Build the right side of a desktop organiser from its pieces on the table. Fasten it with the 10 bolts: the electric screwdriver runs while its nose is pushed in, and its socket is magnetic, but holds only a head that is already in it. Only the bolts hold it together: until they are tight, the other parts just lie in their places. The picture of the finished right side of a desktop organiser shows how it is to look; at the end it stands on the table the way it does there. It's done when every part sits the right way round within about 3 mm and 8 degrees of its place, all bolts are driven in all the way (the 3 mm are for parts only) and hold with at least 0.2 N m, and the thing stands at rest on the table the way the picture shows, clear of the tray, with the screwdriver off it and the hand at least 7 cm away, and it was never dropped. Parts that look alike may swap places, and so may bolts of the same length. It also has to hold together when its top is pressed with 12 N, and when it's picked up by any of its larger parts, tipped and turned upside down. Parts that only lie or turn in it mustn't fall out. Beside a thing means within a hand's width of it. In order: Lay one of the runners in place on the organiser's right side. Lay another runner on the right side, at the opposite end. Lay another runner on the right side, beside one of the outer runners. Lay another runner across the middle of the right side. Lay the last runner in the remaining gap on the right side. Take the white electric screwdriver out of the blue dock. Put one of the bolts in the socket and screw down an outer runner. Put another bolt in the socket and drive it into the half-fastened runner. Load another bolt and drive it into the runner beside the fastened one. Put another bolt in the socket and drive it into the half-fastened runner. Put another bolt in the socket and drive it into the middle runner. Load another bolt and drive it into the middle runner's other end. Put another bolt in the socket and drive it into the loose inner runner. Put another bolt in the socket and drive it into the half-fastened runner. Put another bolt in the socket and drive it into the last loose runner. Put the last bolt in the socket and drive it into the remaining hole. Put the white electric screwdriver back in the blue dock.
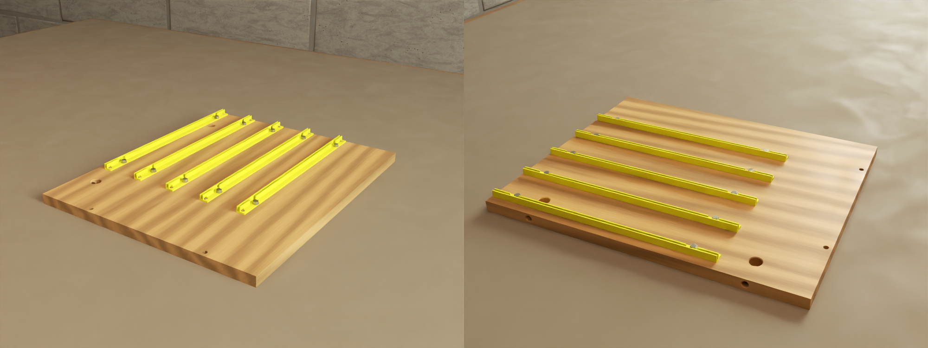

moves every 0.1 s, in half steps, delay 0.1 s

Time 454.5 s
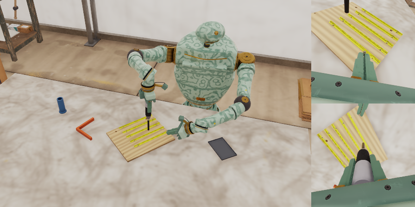C538 R498752563500600500533500406031e475714630 L522796568418546535539501592002e630767585

R576450552501464498500 L540432557519502542500
R578448553500464500500 L526440549515502534500
R576448552500464500500 L509458534509500522500
R573452550501466498500 L498476519504500511500
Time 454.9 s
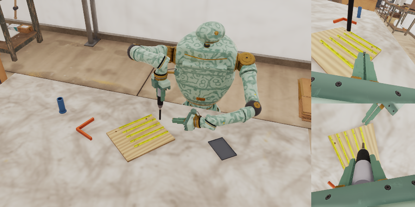C538 R512743573500600500554500416031e476709632 L528785577411524539540500592002e641774587

R565466534501472498500 L494490508
R556482519500480500500
R541494506500490500500
R527500498
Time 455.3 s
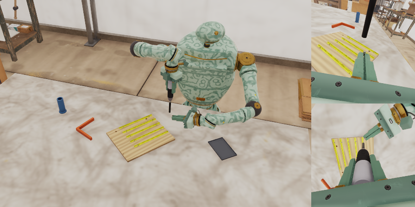C538 R525738578500600501568501427031e481703631 L527783578410521539540500592002e642776588

R512502497
hold
R502498501
hold
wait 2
